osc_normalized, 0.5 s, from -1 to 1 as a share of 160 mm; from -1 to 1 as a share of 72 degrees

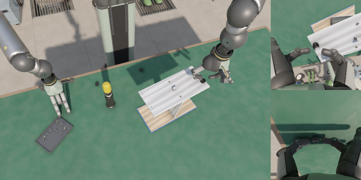R 327 -426 767, 3 0 -100, 100 3 3, 30, tips 0 -25 129, 23 102 129, 0 23 130, -23 101 131. L 559 187 980, -1 -4 -100, -30 -95 4, 28, tips 0 24 129, 23 -103 129, 0 -22 130, -23 -102 129. Base. Camera 863 -233 1634, -46 18 -87, 33 94 2

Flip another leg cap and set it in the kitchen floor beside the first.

[-0.001, 0.002, -0.025, 0.001, 0.001, 0.003, 0.53, 0.000, 0.000, 0.000, 0.000, 0.000, 0.000, 0.000, 0.000, 0.000, 0.000, 0.008, -0.009, 0.000, 0.000, 0.000, 0.000, 0.000, 0.000, 0.57, 0.000, 0.000, 0.000, 0.000, 0.000, 0.000, 0.000, 0.000, 0.000, 0.000, 0.000, 0.000, 0.000, 0.000, 0.000]
